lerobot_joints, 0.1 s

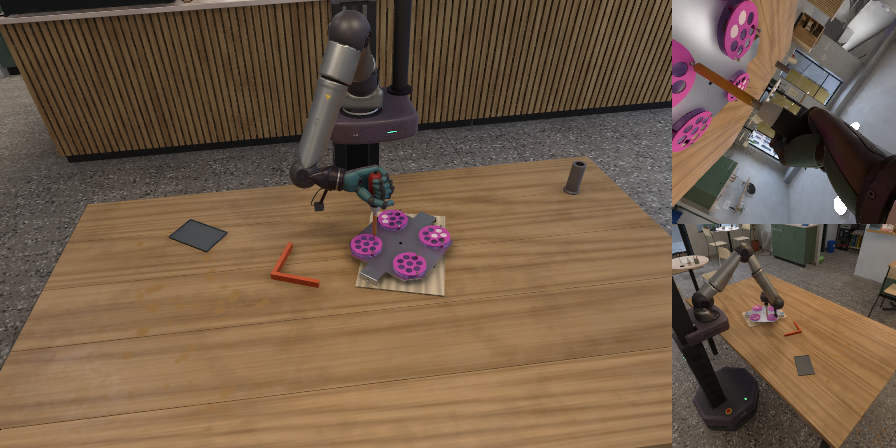R joints 13 52 -18 102 -99 -99 -62, 527 18 187, 75 64 -17, -65 76 -5, 0, tips 35 61 104, 19 35 72, 5 33 71, -9 30 66, -22 30 62. Torso joints 675. Base. Camera 1455 -187 877, -78 5 -62, 10 99 -4
{"j1.pos": 12.7, "j2.pos": 52.2, "j3.pos": -18.2, "j4.pos": 101.7, "j5.pos": -98.5, "j6.pos": -99.3, "j7.pos": -61.9, "grip.pos": 0, "thumb_x.pos": 35.4, "thumb_y.pos": 60.7, "thumb_z.pos": 103.9, "index_x.pos": 19.5, "index_y.pos": 34.5, "index_z.pos": 72.2, "middle_x.pos": 5.3, "middle_y.pos": 33.4, "middle_z.pos": 71.0, "ring_x.pos": -9.0, "ring_y.pos": 30.5, "ring_z.pos": 65.8, "little_x.pos": -21.8, "little_y.pos": 30.3, "little_z.pos": 61.8, "t1.pos": 674.6, "forward.pos": 0.0, "left.pos": 0.0, "turn_left.pos": 0.0}

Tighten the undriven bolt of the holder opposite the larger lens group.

{"j1.pos": 12.8, "j2.pos": 52.6, "j3.pos": -18.1, "j4.pos": 101.6, "j5.pos": -98.3, "j6.pos": -99.2, "j7.pos": -62.4, "grip.pos": 0, "thumb_x.pos": 34.2, "thumb_y.pos": 63.3, "thumb_z.pos": 102.9, "index_x.pos": 20.5, "index_y.pos": 46.5, "index_z.pos": 57.2, "middle_x.pos": 5.5, "middle_y.pos": 44.4, "middle_z.pos": 59.0, "ring_x.pos": -9.4, "ring_y.pos": 40.5, "ring_z.pos": 52.9, "little_x.pos": -20.3, "little_y.pos": 39.8, "little_z.pos": 48.1, "t1.pos": 674.4, "forward.pos": 0.0, "left.pos": 0.0, "turn_left.pos": 0.0}
